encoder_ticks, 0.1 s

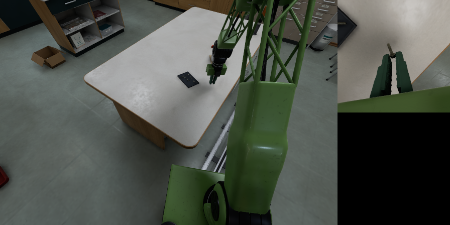R joints -4 40 116 -1 28 -10, 759 44 52, -5 -1 -100, 25 -97 0, 10. Torso joints 574. Base. Head 10 55. Camera 11 206 725, 57 10 -82, 17 -98 0
2004,2503,3362,2037,2361,1931,10,574,0,0,2048,2161,2673

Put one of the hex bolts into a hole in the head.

2002,2504,3362,2032,2362,1937,0,574,-3,0,2040,2162,2673
